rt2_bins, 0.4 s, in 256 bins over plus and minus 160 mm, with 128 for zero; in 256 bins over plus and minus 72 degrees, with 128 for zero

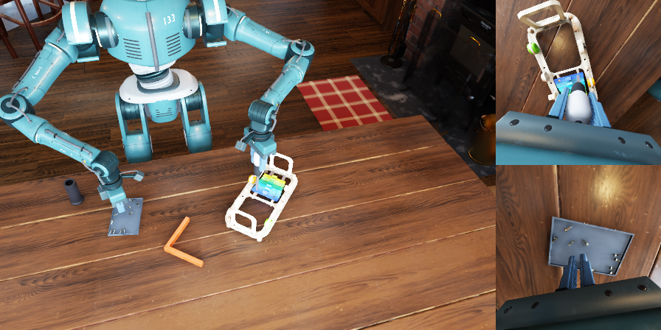R 438 -197 32, 0 0 -100, 97 24 0, 7. L 479 260 169, 0 0 -100, -95 -31 0, 34. Base. Camera 1309 -23 1074, -66 20 -72, 26 96 2

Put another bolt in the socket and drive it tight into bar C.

0 128 128 128 128 128 128 235 128 128 128 128 128 128 255 128 128 128
